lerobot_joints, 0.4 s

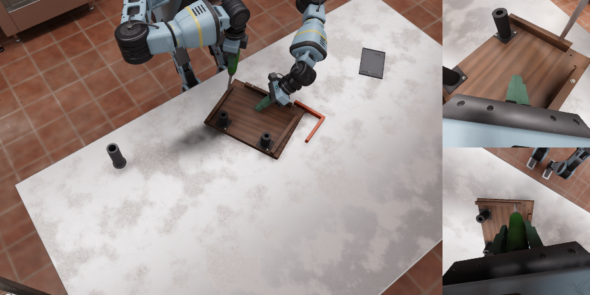R joints 127 38 -90 119 -81 91 42, 422 -132 969, 0 0 -100, -63 77 0, 36. L joints 99 7 -90 56 -58 59 -97, 543 -93 792, -24 -69 -69, -81 53 -25, 0. Torso joints 387. Base. Camera 1117 -696 1961, -39 29 -88, 59 81 1
{"right_j1.pos": 127.5, "right_j2.pos": 37.6, "right_j3.pos": -89.7, "right_j4.pos": 118.6, "right_j5.pos": -81.2, "right_j6.pos": 91.5, "right_j7.pos": 41.7, "right_grip.pos": 33, "left_j1.pos": 99.1, "left_j2.pos": 6.8, "left_j3.pos": -90.0, "left_j4.pos": 55.9, "left_j5.pos": -58.4, "left_j6.pos": 58.5, "left_j7.pos": -97.0, "left_grip.pos": 0, "t1.pos": 387.1, "forward.pos": 0.0, "left.pos": 0.0, "turn_left.pos": 0.0}

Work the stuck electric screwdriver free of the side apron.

{"right_j1.pos": 127.1, "right_j2.pos": 36.7, "right_j3.pos": -89.2, "right_j4.pos": 118.2, "right_j5.pos": -80.8, "right_j6.pos": 92.0, "right_j7.pos": 37.0, "right_grip.pos": 33, "left_j1.pos": 98.4, "left_j2.pos": 5.9, "left_j3.pos": -91.1, "left_j4.pos": 54.2, "left_j5.pos": -59.3, "left_j6.pos": 58.6, "left_j7.pos": -97.3, "left_grip.pos": 0, "t1.pos": 386.4, "forward.pos": 0.0, "left.pos": 0.0, "turn_left.pos": 0.0}
